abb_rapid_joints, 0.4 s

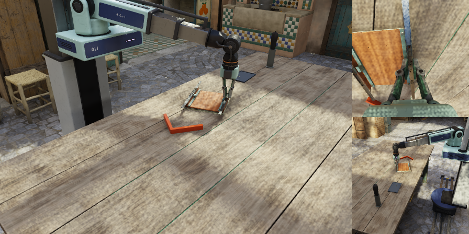R joints -25 79 106 106 0 -79 93, 646 276 51, 0 0 -100, 93 37 0, 11. Torso joints 680. Base. Camera 1292 -750 610, -60 63 -50, 73 68 0
MoveAbsJ [-24.9,78.7,105.7,105.7,-0.2,-78.6,92.9], vmax, fine, tool0;
g_MoveTo 10.9;
Set_torso [680.0];
Set_base [0.0,0.0,0.0];

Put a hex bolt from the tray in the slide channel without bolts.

g_MoveTo 10.7;
Set_base [0.0,-0.1,0.0];
